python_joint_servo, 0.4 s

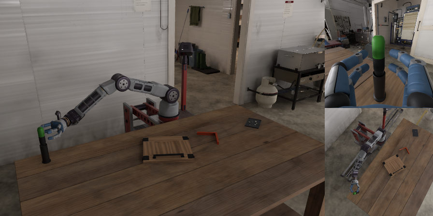R joints 87 63 60 127 48 -48, 518 -925 163, 64 -77 0, -77 -64 0, 46, tips 18 -31 147, 18 31 147, -18 31 146, -18 -31 147. Torso joints 250. Base. Camera 2023 -1037 881, -80 46 -38, 50 87 0
arm.servo_j([1.519, 1.091, 1.048, 2.214, 0.833, -0.833])
arm.gripper.move(0.046)
arm.move_thumb(0.018, -0.031, 0.147)
arm.move_index(0.018, 0.031, 0.147)
arm.move_middle(-0.018, 0.031, 0.146)
arm.move_ring(-0.018, -0.031, 0.147)
torso.move(0.250)
base.move(0.000, 0.000, 0.000)

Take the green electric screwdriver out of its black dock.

arm.servo_j([1.504, 1.134, 0.960, 2.194, 0.796, -0.792])
arm.move_ring(-0.018, -0.031, 0.146)
